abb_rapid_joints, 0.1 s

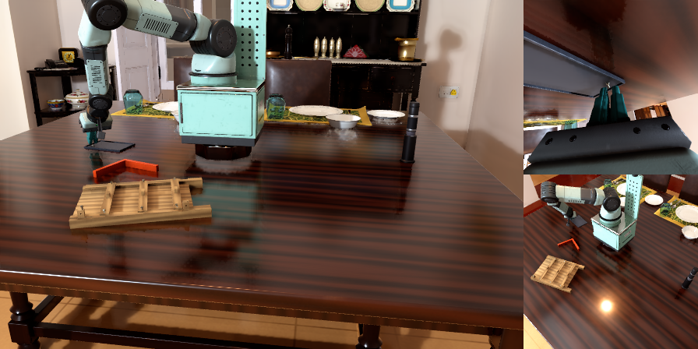R joints 35 71 -38 122 19 -12 68, 25 -468 33, -45 -46 -77, 71 -70 0, 8. Camera 1436 313 429, -94 -12 -33, -13 99 1
MoveAbsJ [34.8,71.5,-38.2,122.3,18.9,-12.3,68.3], vmax, fine, tool0;
g_MoveTo 8.3;

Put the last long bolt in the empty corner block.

MoveAbsJ [35.0,71.8,-38.0,122.2,18.9,-12.6,68.3], vmax, fine, tool0;
g_MoveTo 9.2;
